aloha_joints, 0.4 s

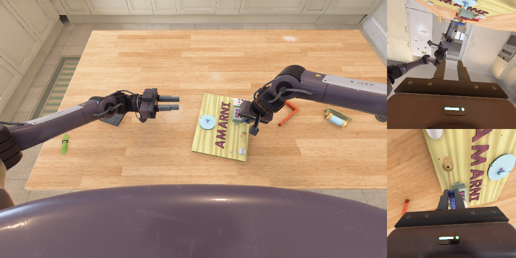R joints 78 53 -104 103 -57 -21 -28, 487 -219 76, 24 5 -97, 27 96 12, 14. L joints 50 46 -85 74 -7 63 53, 504 65 169, -2 -100 2, 99 -2 -10, 29. Torso joints 761. Base. Head 0 62. Camera 120 0 693, 47 0 -88, 0 -100 0
[0.868, 0.800, -1.480, 1.299, -0.114, 1.099, 0.930, 0.26, 1.359, 0.925, -1.807, 1.802, -0.987, -0.365, -0.491, 0.13, 0.761, 0.000, 0.000, 0.000, -0.001, 1.082]

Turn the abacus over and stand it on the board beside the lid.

[0.868, 0.801, -1.481, 1.301, -0.114, 1.098, 0.930, 0.26, 1.329, 0.862, -1.859, 1.744, -0.985, -0.456, -0.561, 0.00, 0.761, 0.000, 0.000, 0.000, 0.000, 1.080]
